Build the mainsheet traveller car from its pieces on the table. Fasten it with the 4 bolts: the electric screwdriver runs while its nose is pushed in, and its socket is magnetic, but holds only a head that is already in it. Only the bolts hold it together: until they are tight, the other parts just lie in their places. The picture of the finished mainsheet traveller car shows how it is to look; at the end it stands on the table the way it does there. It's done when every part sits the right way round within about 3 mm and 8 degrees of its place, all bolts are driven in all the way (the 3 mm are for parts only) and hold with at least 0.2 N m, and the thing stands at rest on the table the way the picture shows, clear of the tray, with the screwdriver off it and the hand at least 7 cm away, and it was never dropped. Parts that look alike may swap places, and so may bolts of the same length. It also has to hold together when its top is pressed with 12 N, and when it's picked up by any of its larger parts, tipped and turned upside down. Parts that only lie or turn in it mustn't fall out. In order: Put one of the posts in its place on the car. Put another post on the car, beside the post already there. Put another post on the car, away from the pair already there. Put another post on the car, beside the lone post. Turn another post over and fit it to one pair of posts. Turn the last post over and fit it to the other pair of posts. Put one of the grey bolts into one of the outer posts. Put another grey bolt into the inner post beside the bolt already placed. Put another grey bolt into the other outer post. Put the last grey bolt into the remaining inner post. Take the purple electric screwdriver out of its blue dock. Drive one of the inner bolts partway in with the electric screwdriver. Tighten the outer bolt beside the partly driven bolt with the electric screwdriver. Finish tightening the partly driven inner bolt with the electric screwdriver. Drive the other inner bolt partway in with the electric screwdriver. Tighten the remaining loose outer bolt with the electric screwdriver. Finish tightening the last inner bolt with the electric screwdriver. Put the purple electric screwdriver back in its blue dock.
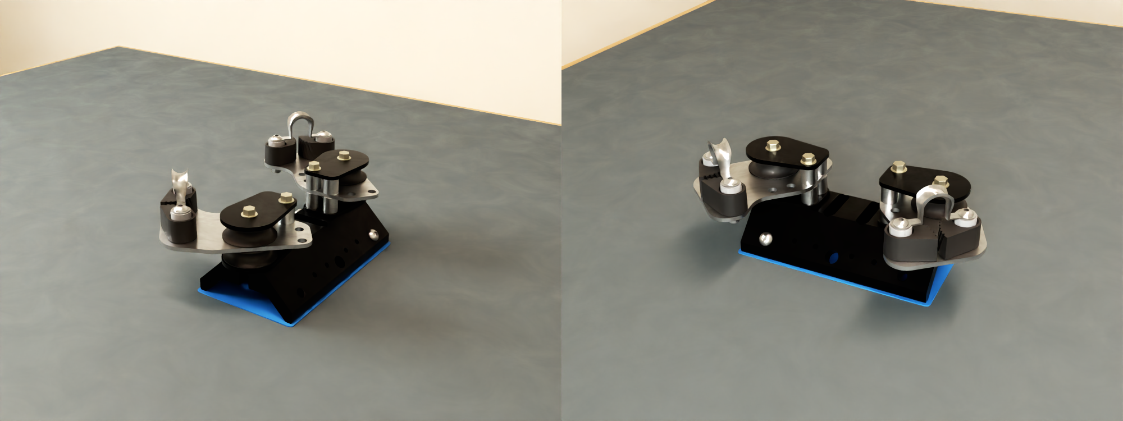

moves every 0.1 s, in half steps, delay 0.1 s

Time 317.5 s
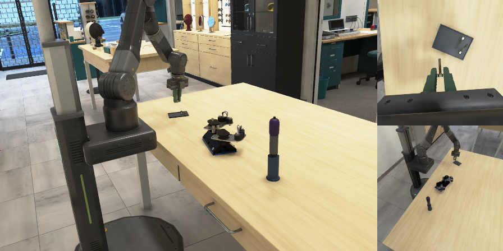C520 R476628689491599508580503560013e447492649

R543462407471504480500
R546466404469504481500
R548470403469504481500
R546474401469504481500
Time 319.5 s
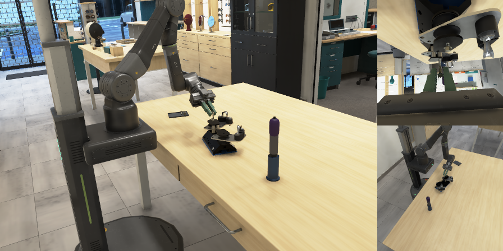C520 R519623604539549422589500545013e480506643

R499510498
hold
hold
R499500498
hold
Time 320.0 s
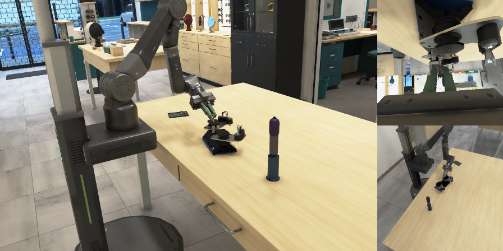C520 R519624604539549422590500545013e481507643

hold
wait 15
R497500500501500502500
R497504500504500505500
R497506500
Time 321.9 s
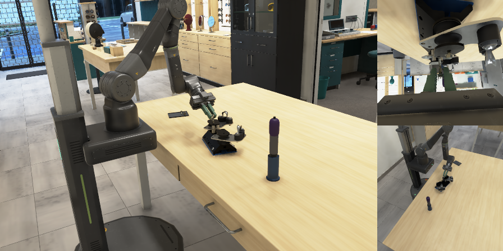C520 R519625604538550423589501545013e481507643

hold
R497502500
R496500498
hold
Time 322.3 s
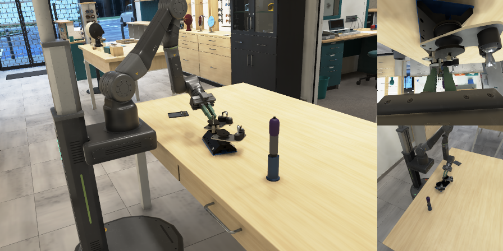C520 R519626604538551423590501545013e481507643

R497500497
R499500496
R502500496
R503498500
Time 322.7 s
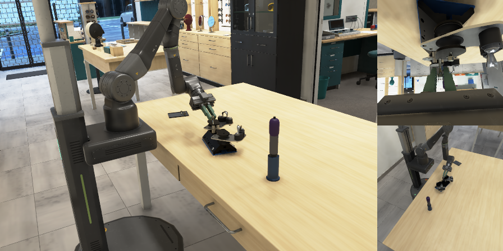C520 R519626603538551423590501544013e482507643

R500498503
R497498503
R494500499
R495500497
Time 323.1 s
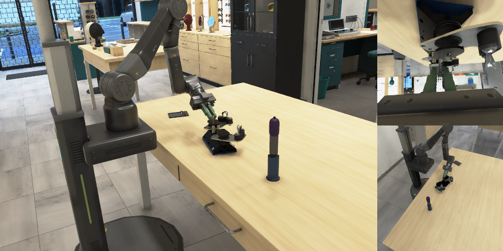C520 R519626604538551423589501545013e481507643

R496500495501500502500
R499500496
R502500496
hold
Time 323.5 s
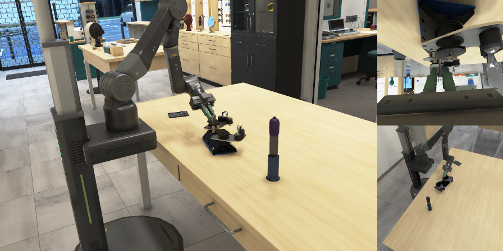C520 R519626604538552423590501545013e482507643

R500500500
R498500501
R497500503
hold
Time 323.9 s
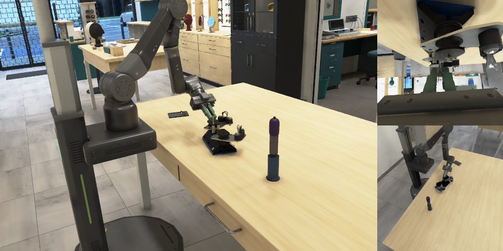C520 R519626604538552423589501545013e482507643

hold
hold
hold
hold
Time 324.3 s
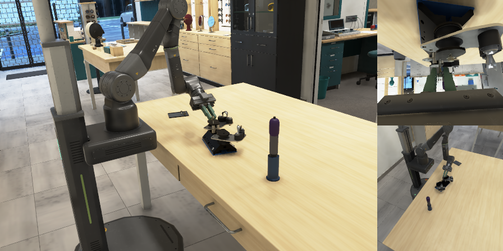C520 R519627604538552423590501545013e482507643

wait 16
R499500498
hold
R499500498
R499502498
hold
hold
R500500497
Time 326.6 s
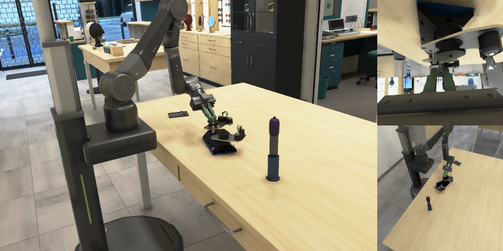C520 R519627604538552423590501545013e482508643

hold
R497500500
R497502500
hold
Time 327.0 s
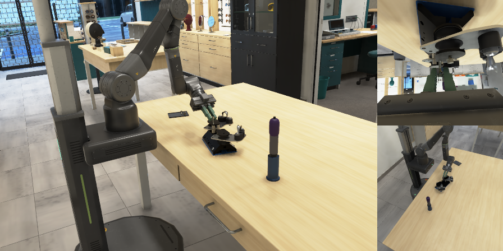C520 R519627604538552423590501545013e483508643

R499502498
R499502498
R497504497
R497506497
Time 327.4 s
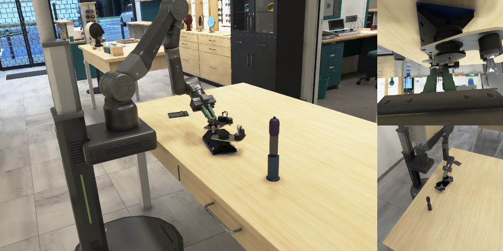C520 R519628604538552423590501545013e483509644

R499508498
R500506500
R499504498
R499504498
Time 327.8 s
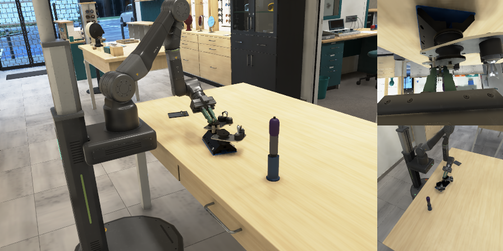C520 R519630604538552423589501545013e484510644

hold
R499502498
hold
hold
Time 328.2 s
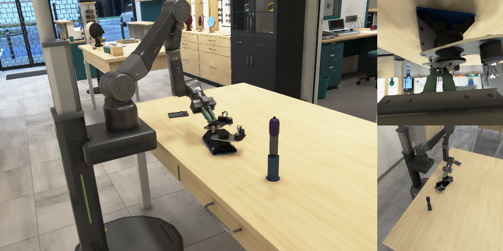C520 R519630604538552423590501545013e485511644

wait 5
R497498500500500500515
R497498500500500500511
R500500500
hold
hold
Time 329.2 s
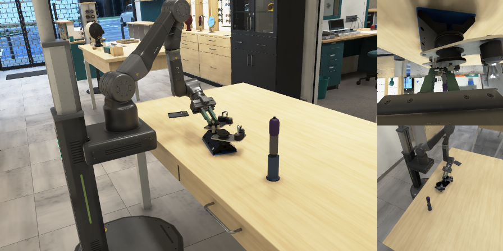C520 R519631604538552423589502545024e485511645

hold
hold
hold
hold
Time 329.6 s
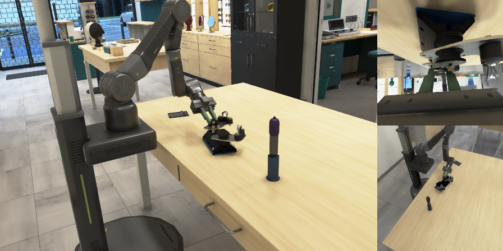C520 R519631604538552423589501545024e485511645

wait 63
R499498498
R499490498
R499480498
R495468507502502499500
R489456519503504500500
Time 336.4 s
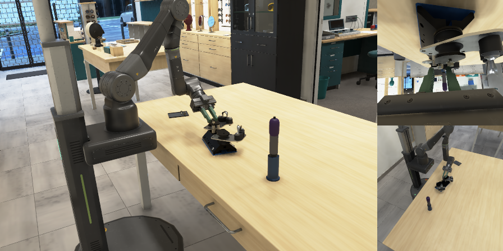C520 R519628604537552423590501544024e483509644

R482458545507508502500
R473468572508512504500
R467480590508512504500
R465486597510512502495
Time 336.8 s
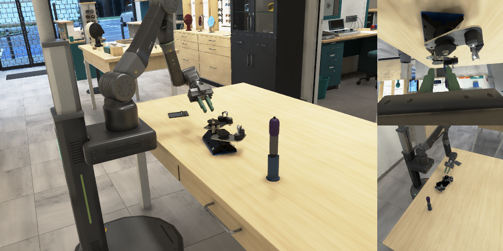C520 R514619619530557424593501538024e469501648

R464490598510512502500
R462496600508512504500
R462500600508510504505
R462502600510510502500
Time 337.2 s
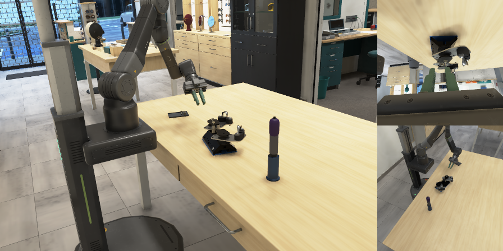C520 R505618641523563425595501530019e459502656

R464506598510512502500
R465512597510512502500
R465514597510512502500
R465514597510510502500
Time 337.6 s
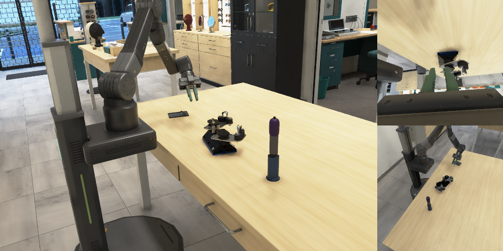C520 R497620664516568428598500522019e453506664

R464518596510510502500
R463520594508512501500
R463522594508512501500
R465526594511510501500
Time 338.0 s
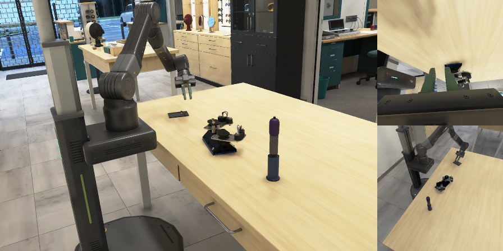C520 R490624683510572431599500515019e450512671

R470532593511510501500
R469540592510512500500
R470550581510512500500
R474558570510510500500
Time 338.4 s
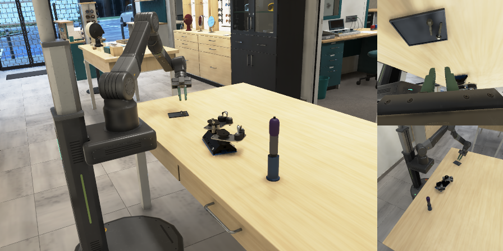C520 R482634706503577437600500506019e446527683

R482560548508508501500
R489554524506506501500
R495542509504504499500
R498528501
